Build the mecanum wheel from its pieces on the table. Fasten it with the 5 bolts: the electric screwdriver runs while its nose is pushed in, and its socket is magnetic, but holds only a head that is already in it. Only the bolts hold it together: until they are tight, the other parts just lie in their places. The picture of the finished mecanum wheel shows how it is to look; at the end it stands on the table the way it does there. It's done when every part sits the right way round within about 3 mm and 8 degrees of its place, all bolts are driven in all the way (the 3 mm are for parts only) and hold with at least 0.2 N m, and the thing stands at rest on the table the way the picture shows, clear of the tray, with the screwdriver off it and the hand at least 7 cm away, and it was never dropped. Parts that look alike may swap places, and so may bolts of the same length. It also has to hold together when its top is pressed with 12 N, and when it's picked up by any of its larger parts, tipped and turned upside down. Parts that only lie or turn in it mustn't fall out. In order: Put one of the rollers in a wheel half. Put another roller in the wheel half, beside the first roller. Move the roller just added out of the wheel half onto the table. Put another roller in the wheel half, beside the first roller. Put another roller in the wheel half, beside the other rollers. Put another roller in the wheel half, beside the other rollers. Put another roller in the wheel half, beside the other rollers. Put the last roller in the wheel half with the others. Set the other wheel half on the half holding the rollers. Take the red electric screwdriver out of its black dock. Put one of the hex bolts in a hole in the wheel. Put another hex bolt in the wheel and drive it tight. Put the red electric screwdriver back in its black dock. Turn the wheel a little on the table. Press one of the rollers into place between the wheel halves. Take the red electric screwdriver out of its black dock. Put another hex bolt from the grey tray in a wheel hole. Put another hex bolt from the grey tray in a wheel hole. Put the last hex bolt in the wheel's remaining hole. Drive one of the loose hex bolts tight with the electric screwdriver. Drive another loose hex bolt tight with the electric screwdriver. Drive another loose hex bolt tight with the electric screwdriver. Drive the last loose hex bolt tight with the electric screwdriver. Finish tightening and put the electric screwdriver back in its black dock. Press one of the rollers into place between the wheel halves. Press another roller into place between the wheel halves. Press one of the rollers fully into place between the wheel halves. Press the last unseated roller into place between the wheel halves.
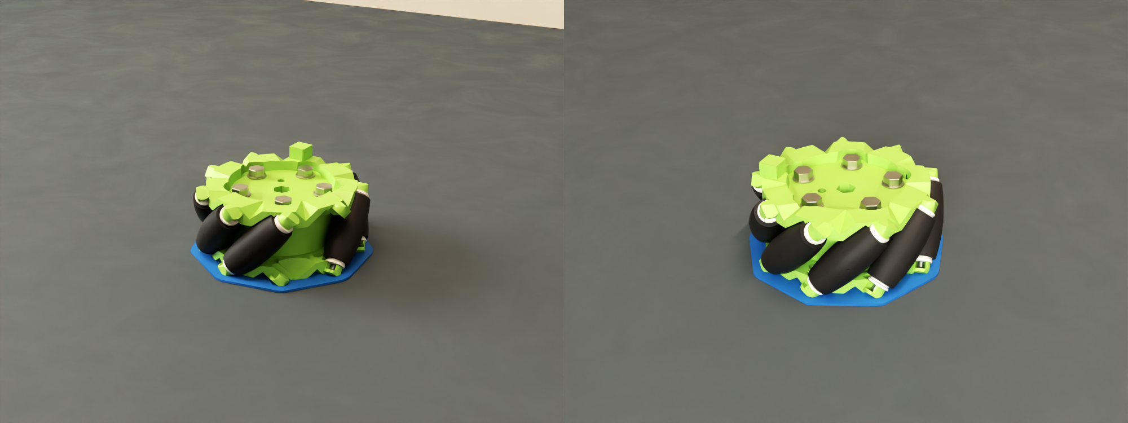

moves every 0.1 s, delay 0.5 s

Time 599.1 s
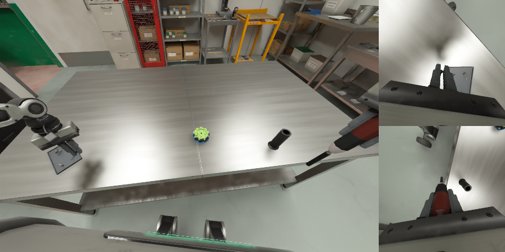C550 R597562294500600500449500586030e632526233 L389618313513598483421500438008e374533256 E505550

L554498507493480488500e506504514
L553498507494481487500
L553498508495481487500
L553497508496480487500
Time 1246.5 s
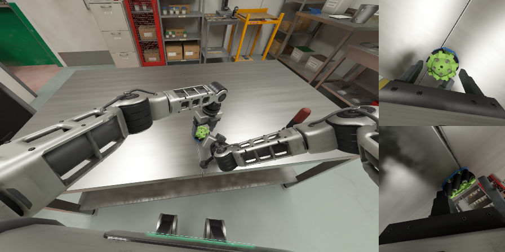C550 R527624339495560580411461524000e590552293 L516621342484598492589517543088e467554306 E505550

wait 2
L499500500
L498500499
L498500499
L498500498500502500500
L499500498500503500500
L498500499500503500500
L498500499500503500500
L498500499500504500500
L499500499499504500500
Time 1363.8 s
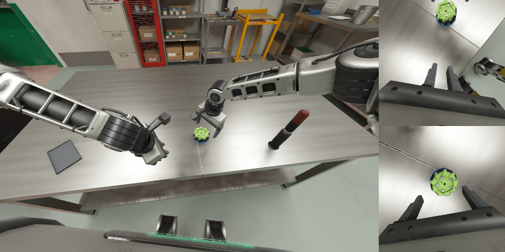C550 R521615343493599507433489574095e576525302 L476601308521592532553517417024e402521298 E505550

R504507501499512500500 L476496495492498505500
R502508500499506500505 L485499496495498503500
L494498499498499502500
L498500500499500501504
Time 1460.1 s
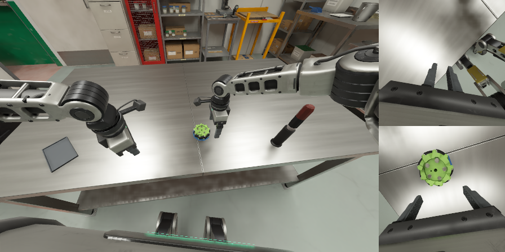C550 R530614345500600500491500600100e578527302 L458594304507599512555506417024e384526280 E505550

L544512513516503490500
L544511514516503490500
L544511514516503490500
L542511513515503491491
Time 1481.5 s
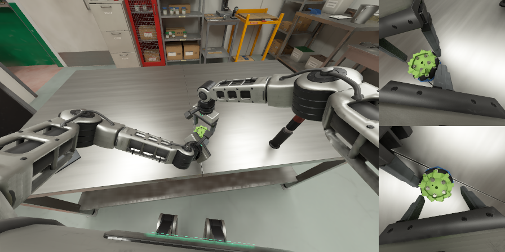C550 R518622349501600501429500571088e566537304 L522625333546560566553541426000e430564303 E505550

R494504495
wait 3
R493504495
hold
hold
R493504494
hold
hold
R492504494
hold
hold
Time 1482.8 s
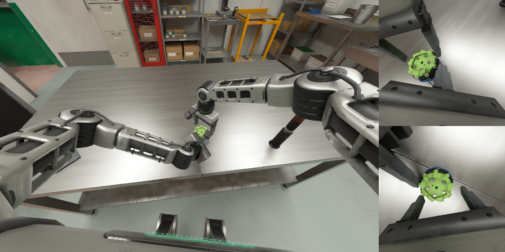C550 R518622348501600501429500571088e566537304 L521625333546560566553541426000e430564303 E505550

hold
R491504494
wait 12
L503503503
L502502502
hold
hold
hold
hold
hold
hold
hold
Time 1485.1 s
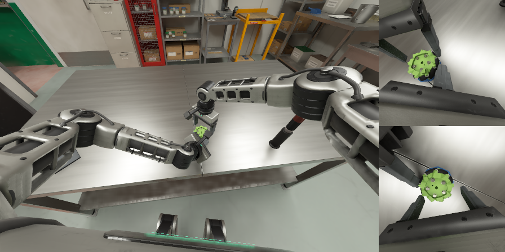C550 R518622348502600501429501570089e566537304 L521625333546560566553541426000e430564303 E505550

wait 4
R491503494
hold
hold
R491502494
hold
R491501494
hold
R492501494
R492500495
hold
hold
hold
R493501496
hold
hold
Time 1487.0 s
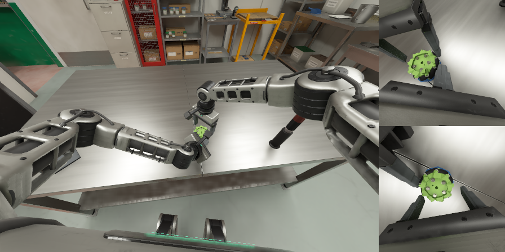C550 R518621348502600501429500570089e566537304 L521625333546560566553541426000e430564303 E505550

R495501497
R496501498
R498501499
R500501500
R500501501
hold
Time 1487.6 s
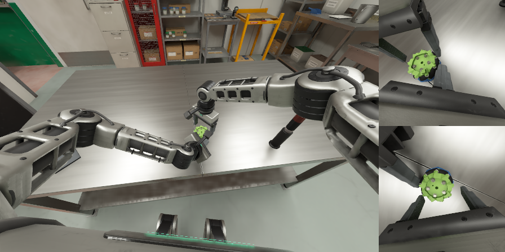C550 R518621348501600501429500571089e566537304 L521625333546560566553541426000e430564303 E505550

hold
hold
hold
hold
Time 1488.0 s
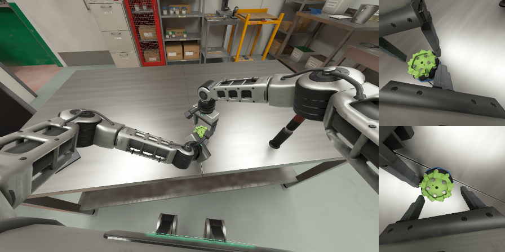C550 R518621348500600500430500571089e567537304 L522625333546560566553541426000e430564303 E505550

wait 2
R501501501
R502500501
R504500500
R506500498
R505500496
hold
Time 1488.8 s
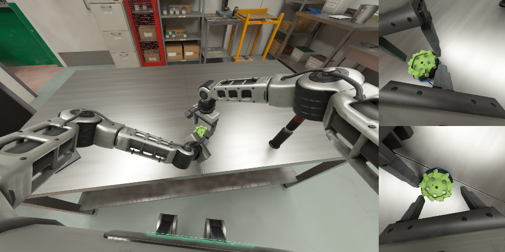C550 R518621348500600500430500571089e567537304 L522625333546560566553541426000e430564303 E505550

R501501500
hold
hold
hold
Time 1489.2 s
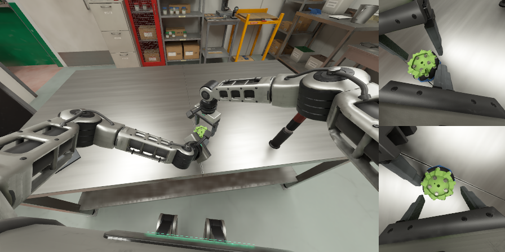C550 R520621348499600500430500572088e569537303 L522625333546560566553541426000e430564303 E505550

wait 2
L501501502
L500500501
L500499500
L499498499
L499498499
L499499498
L500499497
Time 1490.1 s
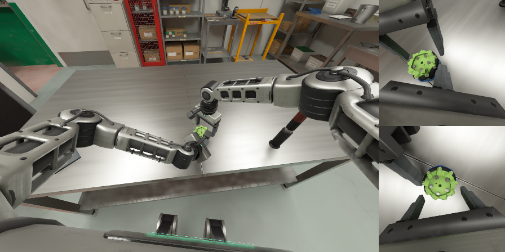C550 R520621347499600500430500572088e569537303 L522625333546560565553541425000e430564303 E505550

L500498496
L500498496
hold
hold
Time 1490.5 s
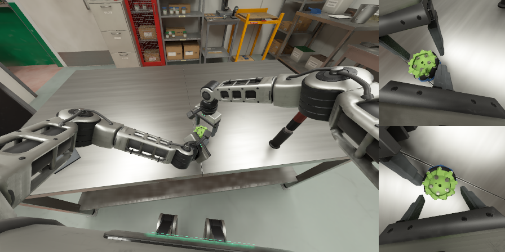C550 R520621347499600500430500572088e569537303 L521624332547560565553540425000e429563303 E505550

hold
hold
hold
hold
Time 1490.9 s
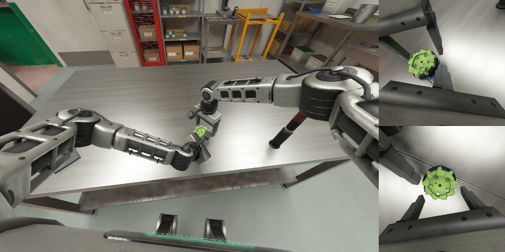C550 R520621347499600500430500572088e569537303 L521623331547560565553540425000e429563303 E505550

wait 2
R499500499501496501500
R498500498502491502500
R496499496503483504500
R493499493504476506500e512497498
R493500491504473507500
R493500491504474507500
R494501494503480506500
R496501496501487504500
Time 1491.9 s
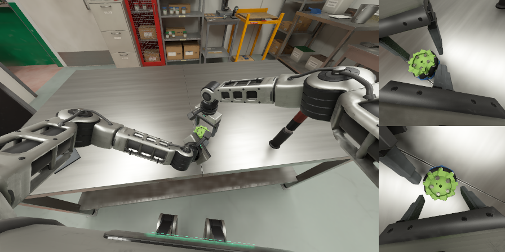C550 R520621347498600501426498567088e571537303 L521623331547560565553540425000e429563303 E505550

R498500498500494502500
hold
hold
R500500500500500500500
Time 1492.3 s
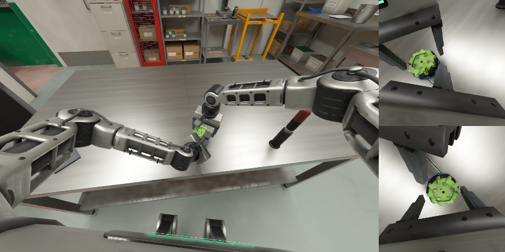C550 R517621343488599504407487535088e576537302 L521623331547560565553540425000e429563303 E505550

hold
hold
hold
hold
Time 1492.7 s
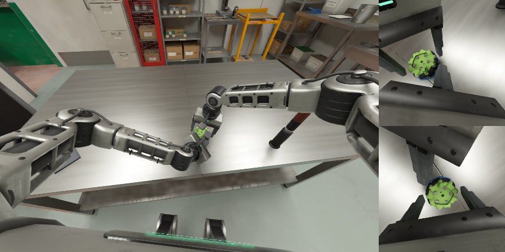C550 R516621342483599504404483523088e578538301 L521623331547560565553540425000e429563303 E505550

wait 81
L500501502
L500502503
L500501503
L500501502
L500501503
L500502502
L501502502
hold
L501501500
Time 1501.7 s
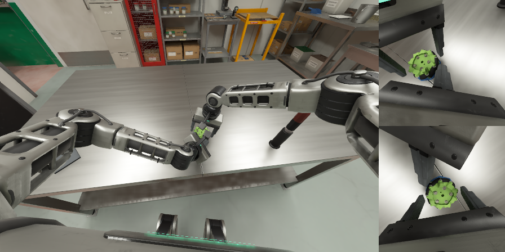C550 R516621342483599504404483523088e578538301 L521624332547560565553540425000e429563303 E505550

L501501501
hold
hold
L501501500
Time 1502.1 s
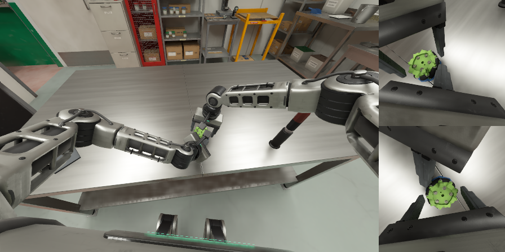C550 R516621342483599504404483523088e578538301 L521624333546560565553540425000e430563303 E505550

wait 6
R499500500
R498500500500501500500
R497500500
R497500500500502500500
R497500500500503500500
R498500500500504500500
R498500500500503500500
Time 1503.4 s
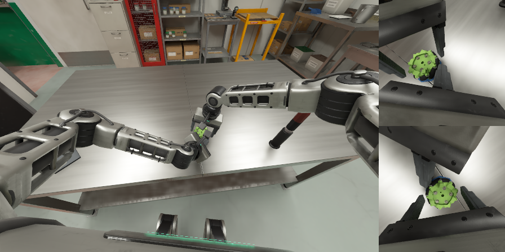C550 R516621342483599504404483523088e578538301 L521625333546560566553541426000e430564303 E505550

R498500500500503500500
R498500500500504500500
R497500500500504501500
R496499500500503501500e497496501
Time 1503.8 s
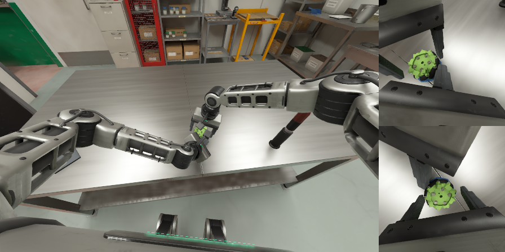C550 R514621342483599504405483527088e577538301 L521625333546560566553541426000e430564303 E505550

R495499500500503501500
R494499500500504501500
R494498500500504501500
R494498499500503501500
